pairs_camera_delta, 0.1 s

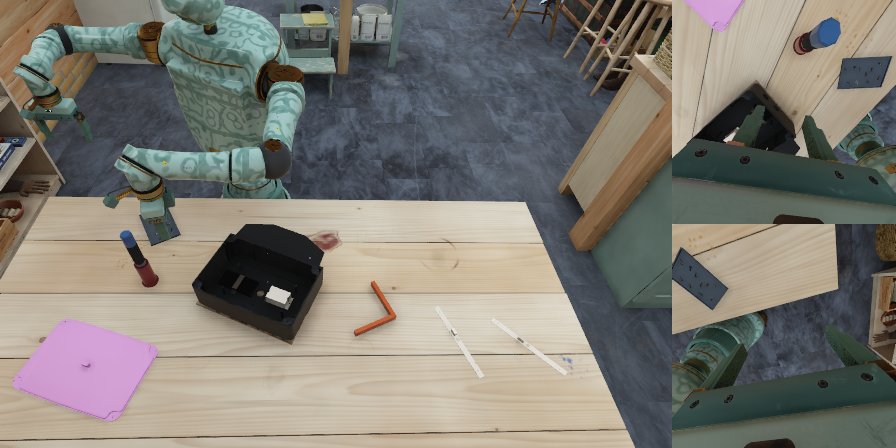R -818 -269 1267, -4 66 75, -100 -3 -3, 110. L -437 5 1056, -4 64 77, -27 -75 61, 54. Base. Camera 1083, 4 -65 -76

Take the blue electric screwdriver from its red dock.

R: position x=-44 y=-17 z=+12 rotation rx=-0.1 ry=+3.3 rz=+4.4 grip=+1 | L: position x=-52 y=-1 z=-3 rotation rx=-0.6 ry=+3.0 rz=+4.0 | base forward=+0 left=+0 turn_left=+0.0
